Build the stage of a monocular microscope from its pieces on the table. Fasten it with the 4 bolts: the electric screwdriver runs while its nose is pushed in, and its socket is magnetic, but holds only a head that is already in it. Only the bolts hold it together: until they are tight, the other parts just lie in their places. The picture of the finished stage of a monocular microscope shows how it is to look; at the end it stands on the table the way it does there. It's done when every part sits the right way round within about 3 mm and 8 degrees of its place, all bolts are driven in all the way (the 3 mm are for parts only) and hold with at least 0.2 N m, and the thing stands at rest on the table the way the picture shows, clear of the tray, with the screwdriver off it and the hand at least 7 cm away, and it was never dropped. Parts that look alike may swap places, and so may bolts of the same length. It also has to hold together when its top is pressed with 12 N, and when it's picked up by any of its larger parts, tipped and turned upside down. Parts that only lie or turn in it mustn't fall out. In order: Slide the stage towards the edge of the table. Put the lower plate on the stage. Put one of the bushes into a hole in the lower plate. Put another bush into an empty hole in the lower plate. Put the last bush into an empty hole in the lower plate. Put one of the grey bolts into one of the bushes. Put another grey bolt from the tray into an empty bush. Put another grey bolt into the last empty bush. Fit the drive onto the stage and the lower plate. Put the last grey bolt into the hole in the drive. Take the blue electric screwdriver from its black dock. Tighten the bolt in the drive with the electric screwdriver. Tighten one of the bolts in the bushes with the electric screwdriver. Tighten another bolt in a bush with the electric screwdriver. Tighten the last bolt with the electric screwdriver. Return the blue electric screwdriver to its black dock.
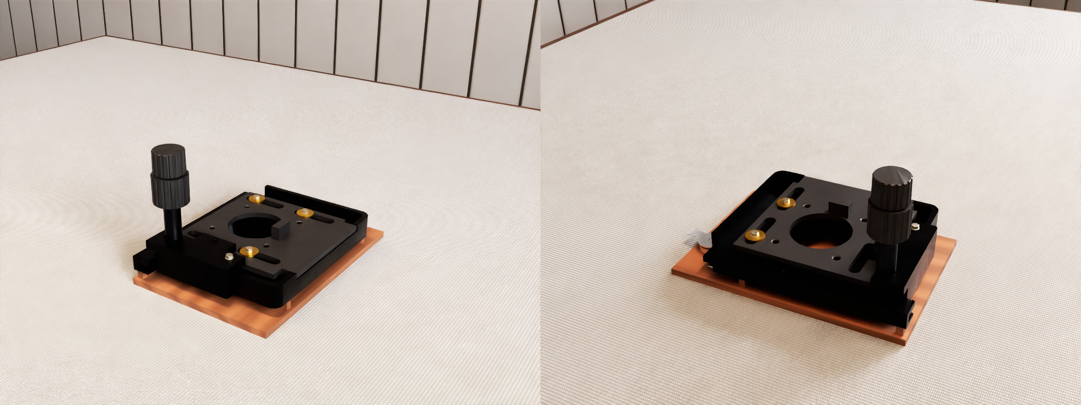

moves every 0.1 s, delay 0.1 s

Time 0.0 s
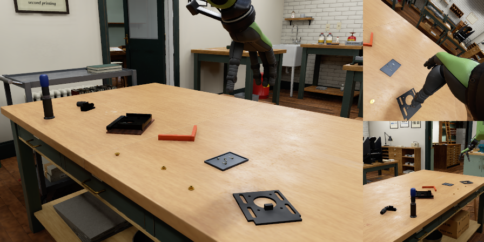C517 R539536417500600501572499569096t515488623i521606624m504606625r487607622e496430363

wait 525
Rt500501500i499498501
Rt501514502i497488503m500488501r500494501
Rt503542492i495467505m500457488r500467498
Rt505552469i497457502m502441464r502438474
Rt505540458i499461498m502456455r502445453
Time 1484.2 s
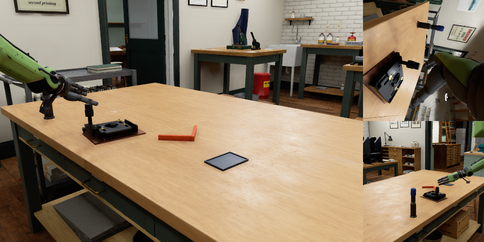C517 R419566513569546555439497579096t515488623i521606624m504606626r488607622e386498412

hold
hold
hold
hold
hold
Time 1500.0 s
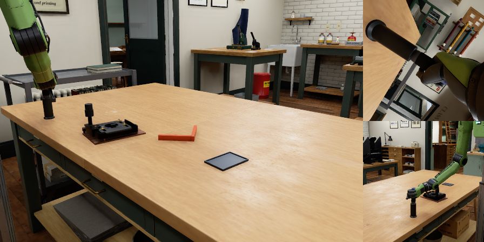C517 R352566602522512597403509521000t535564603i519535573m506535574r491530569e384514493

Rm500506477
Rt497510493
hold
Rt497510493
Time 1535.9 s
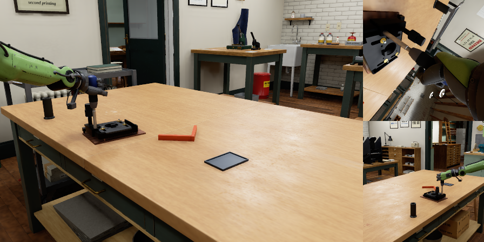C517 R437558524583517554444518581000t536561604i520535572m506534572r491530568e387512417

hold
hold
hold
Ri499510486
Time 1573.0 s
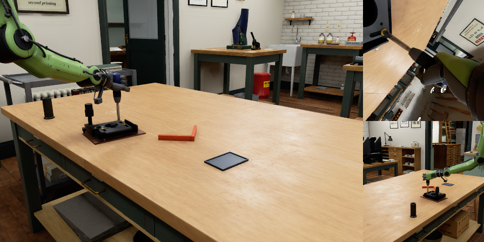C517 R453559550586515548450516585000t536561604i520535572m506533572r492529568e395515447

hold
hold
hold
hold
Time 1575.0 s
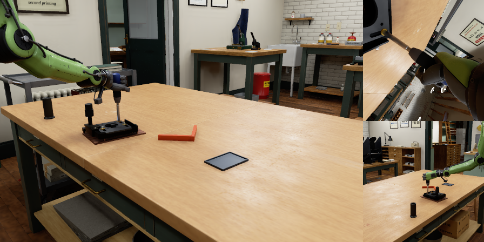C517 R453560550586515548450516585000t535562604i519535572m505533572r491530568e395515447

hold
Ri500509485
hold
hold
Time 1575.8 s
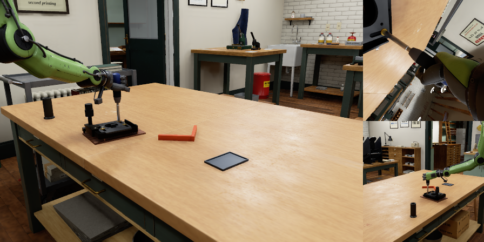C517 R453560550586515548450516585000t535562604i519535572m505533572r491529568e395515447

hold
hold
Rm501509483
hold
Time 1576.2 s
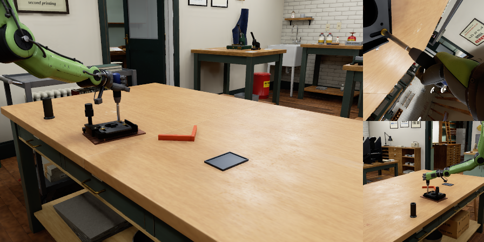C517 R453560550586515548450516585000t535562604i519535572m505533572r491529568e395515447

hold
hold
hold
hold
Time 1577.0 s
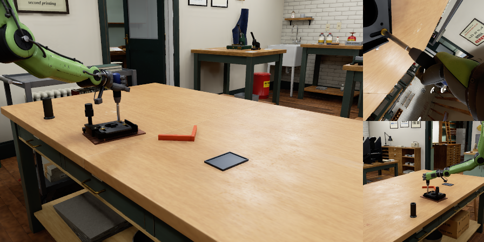C517 R453560550586515548450516585000t535562604i519535572m506533572r491529568e395515447

hold
hold
hold
hold
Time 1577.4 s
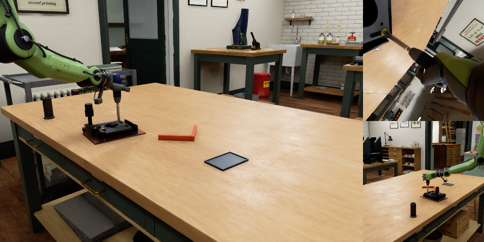C517 R453560550586515548450516585000t535562604i519535572m506533572r491529568e395515447

hold
hold
hold
Rr500511481
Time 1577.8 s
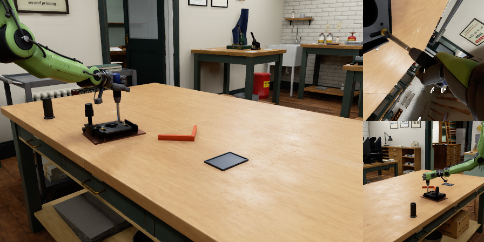C517 R453560550586515548450516585000t535562604i519535572m506533572r491529568e395515447

hold
hold
hold
hold
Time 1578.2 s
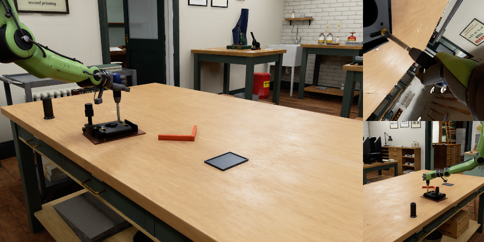C517 R453560550586515548450516585000t535562604i519535572m505533572r491529568e395515447

Rm499509484
hold
hold
Ri501509485m500509484r499511482
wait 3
R501503499
R500500498
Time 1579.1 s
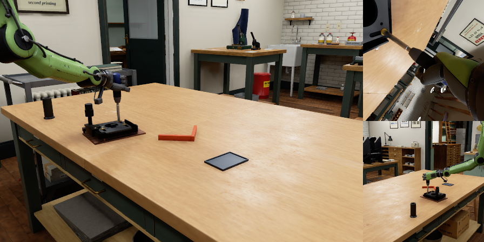C517 R453559550586515548450516585000t536561604i520535572m505534572r491529568e395515447

R500499498
R500498499
Ri500510485m501508483
hold
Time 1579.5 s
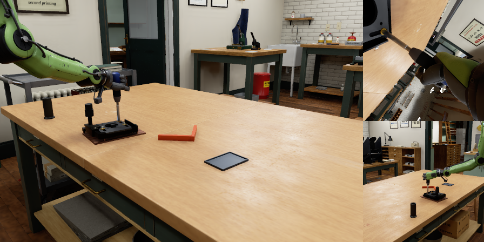C517 R453559550586514548450516585000t536561604i520535572m505534572r491529568e395515446

R500502500
R501506500
R501508500
R502508501r499511483
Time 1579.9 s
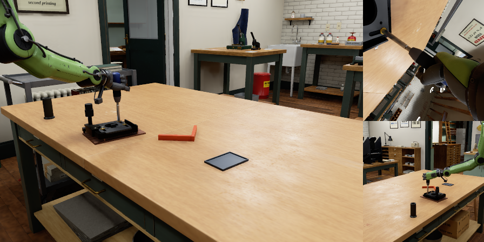C517 R453559550586514548450516585000t536561604i520535572m506534572r491529568e395514447

hold
hold
hold
R502506500
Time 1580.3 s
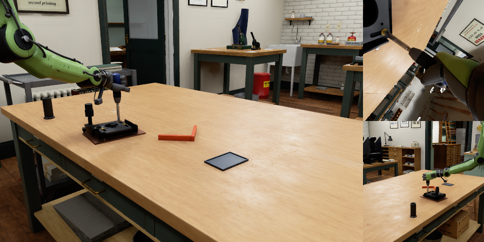C517 R453560550586515548450516585000t536561604i520535572m506533572r491529568e395515447

hold
hold
Ri500510485
Rm500509483
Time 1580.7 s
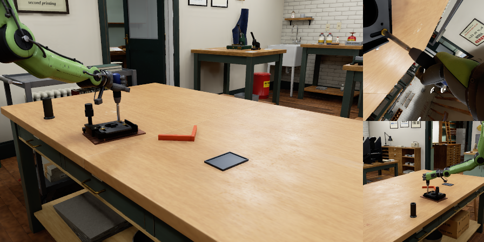C517 R453560550586515548450516585000t536561604i520535572m506533572r491529568e395515447

hold
hold
hold
hold
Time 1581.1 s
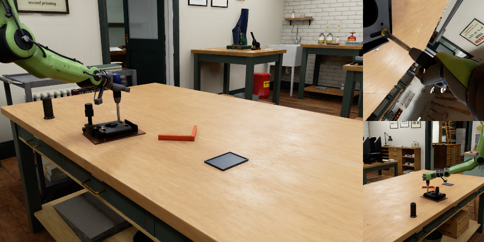C517 R453560550586515548450516585000t536561604i520535572m505533572r491529568e395515448

hold
hold
hold
hold
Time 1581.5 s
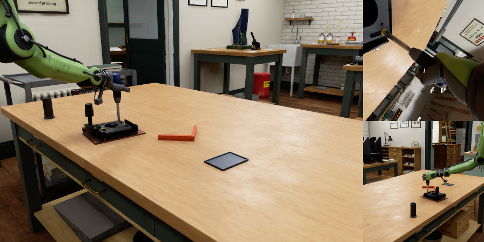C517 R453560550586515548450516585000t536561604i520535572m505533572r491529568e395515448

hold
hold
hold
hold
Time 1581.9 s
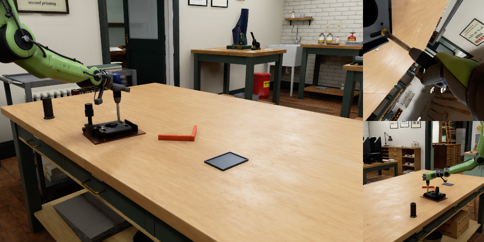C517 R453560550586515548450516585000t536561604i520535572m505533572r491529568e395515448

Rr499511483
Ri500510486
Rm500508482
hold
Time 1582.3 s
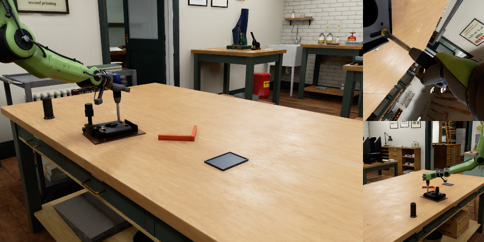C517 R453560550586515548450516585000t536561604i520535572m505533572r491529568e395515448

hold
hold
Rm500509483
hold
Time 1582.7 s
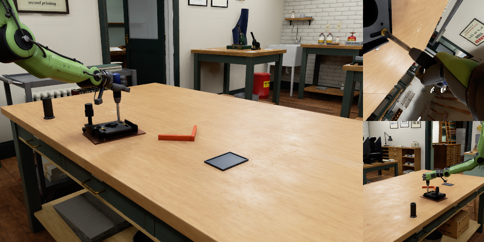C517 R453560550586515548450516585000t536561604i519535572m505533572r491529568e395515448

hold
hold
hold
hold
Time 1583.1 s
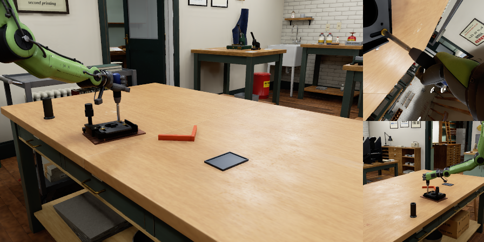C517 R453560550586515548450516585000t536561604i519535572m505533572r491529568e395515448

hold
Rm500509484
hold
hold
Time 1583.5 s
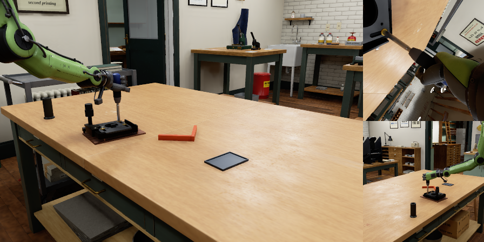C517 R453560550586515548450516585000t536561604i519535572m505533572r491529568e395515448

hold
hold
hold
hold
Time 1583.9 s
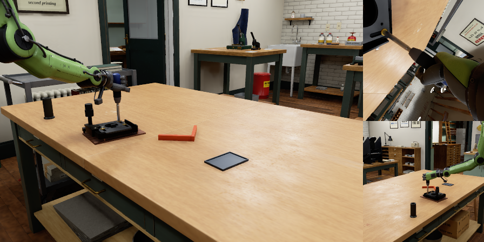C517 R453560550586515548450516585000t536561604i519535572m505533572r491529568e395515448

hold
hold
hold
hold
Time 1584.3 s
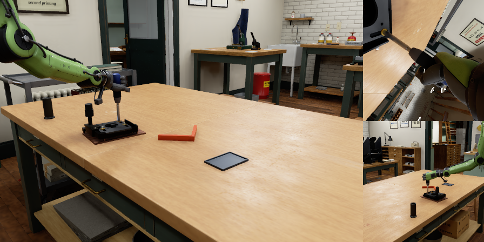C517 R453560550586515548450516585000t536561604i519535572m505533572r491529568e395515448

hold
Rm500510485
hold
hold
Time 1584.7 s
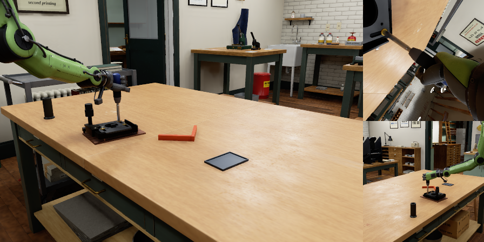C517 R453560550586515548450516585000t536561604i519535572m505533572r491529568e395515448

hold
Rm501509484
hold
hold
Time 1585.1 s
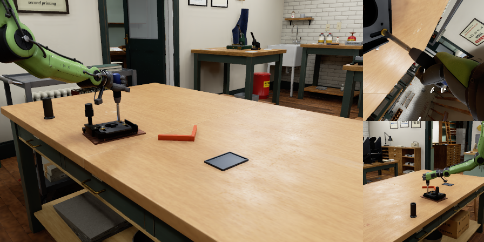C517 R453560550586515548450516585000t536561604i519535572m506534573r491529568e395515448

hold
hold
Rm500508483
hold
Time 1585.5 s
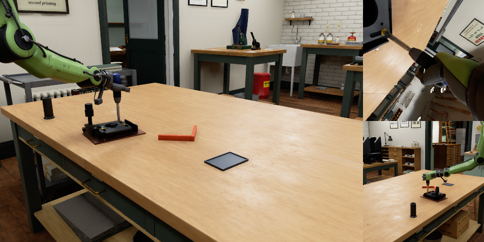C517 R453560550586515548450516585000t536561604i519535572m506534573r491529568e395515448

hold
hold
hold
hold
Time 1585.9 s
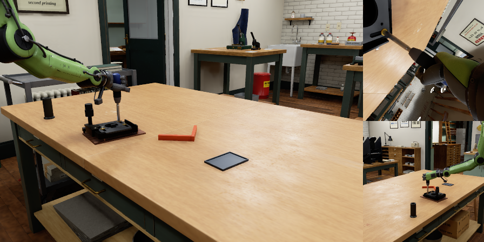C517 R453560550586515548450516585000t536561604i519535572m505534573r491529568e395515448

hold
hold
Rm501508482
Rr500511483
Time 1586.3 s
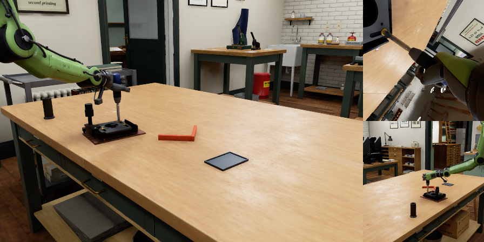C517 R453560550586515548450516585000t536561604i519535572m505534573r491529568e395515448

hold
hold
hold
hold
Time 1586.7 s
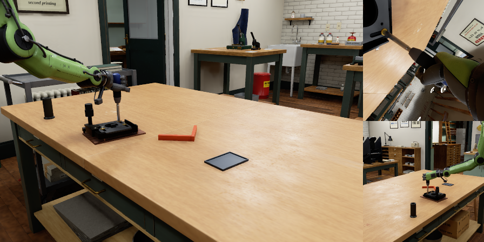C517 R453560550586515548450516585000t536561604i519535572m506533572r492529568e395515448

Rr499511483
Rm500509483
hold
hold
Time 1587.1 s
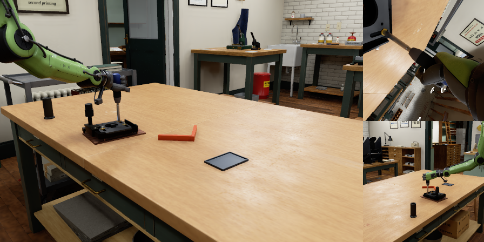C517 R453560550586515548450516585000t536561604i519535572m506533572r491529568e395515448

hold
Ri501510486
hold
Rm500509484
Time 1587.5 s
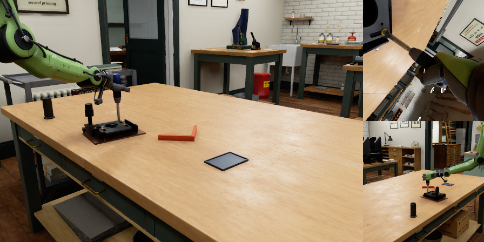C517 R453560550586515548450516585000t536561604i520535572m506533572r491529568e395515448

hold
hold
hold
R502505499
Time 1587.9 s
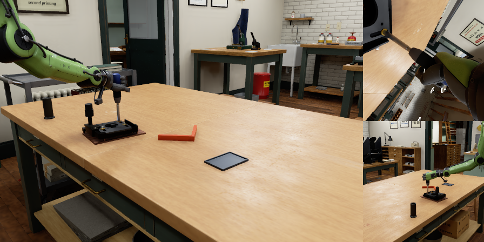C517 R453560550586515548450516585000t536561604i520535572m506533572r491529568e395515448

R501503499i500510486
R500500499
R500499499
R499498499
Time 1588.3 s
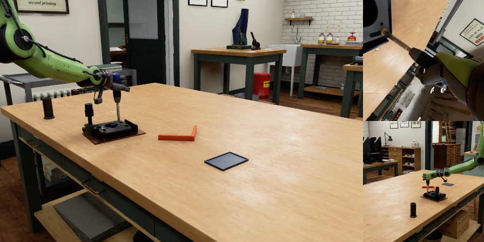C517 R453559550586515548450516585000t536561604i520535572m506533572r491529568e395515446

R499497499
R499495499
R499492500
R498491500
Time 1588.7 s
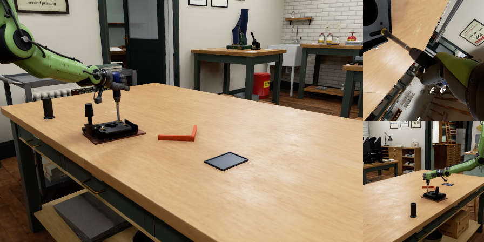C517 R453558550586514549450516585000t536561604i520535572m506533572r491529568e395515445

hold
hold
hold
Rm499510485
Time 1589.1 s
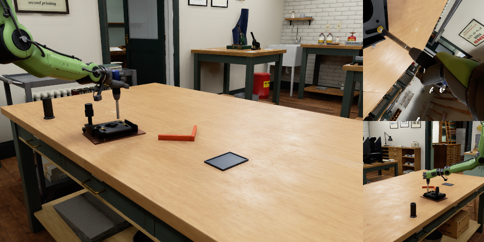C517 R452556550586514549450516585000t536561604i520535572m506533572r491529568e395515445

hold
hold
Rm500509484
hold
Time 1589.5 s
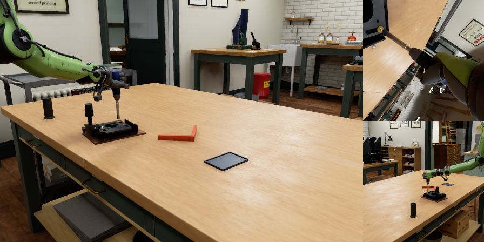C517 R452556550586514549450516585000t536561604i520535572m505534573r491529568e395515445

Ri500509485
Rr498511483
hold
hold
hold
Rm500508483
Rr499511483
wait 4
Rm501508482
hold
hold
Rr499511483
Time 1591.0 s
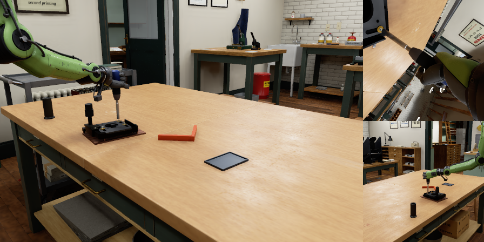C517 R452556550586514549450516585000t536561604i520535572m506533572r492529568e395515445

Rm500509483
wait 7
Rr500511483
Rm499509484
hold
hold
hold
hold
Rr499511483
hold
hold
hold
Ri500510486
hold
hold
hold
hold
Rm500509485
Rr498511484
hold
hold
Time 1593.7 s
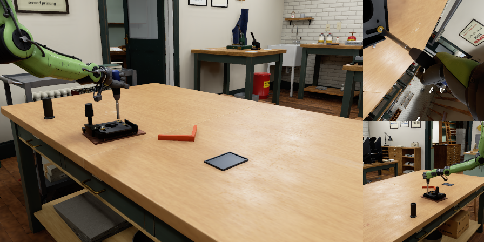C517 R452556550586514549450516585000t536562604i520535572m505533572r491529568e395515445

Rr499511483
hold
Ri500509485
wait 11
Rr500511482
hold
hold
hold
hold
hold
hold
Rr499511483
hold
Rm501509484
hold
hold
hold
hold
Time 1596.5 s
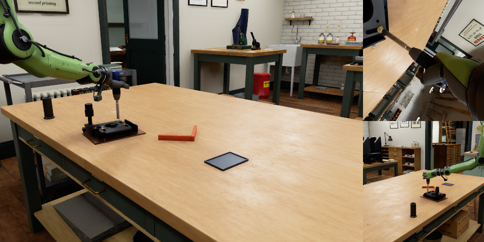C517 R452556550586514549450516585000t536561604i520535572m505533572r491529568e395515445

hold
Rm500509483r498511482
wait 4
Rm499509484
hold
hold
Rr499511483
Rm500509484
hold
hold
hold
R499498499r500511483
R499494499
R500490495500500500500i500509484
R501486486501499500500
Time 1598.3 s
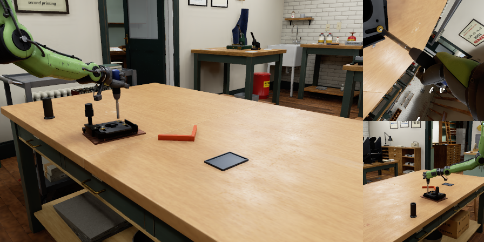C517 R452555549586514549449516585000t536562604i520535572m505533572r491529568e395515443

R494485477501498500500
R479489472500497501500
R471493468499496500500
R475496462500496500500
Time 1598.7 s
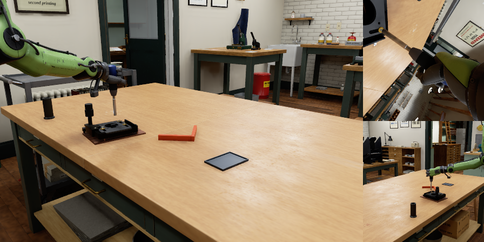C517 R446550538584514552446516583000t536561604i520535572m505533572r492529568e392514429

R484500463500496500500r499511482
R492506473i500509485
R497508486
R499507496
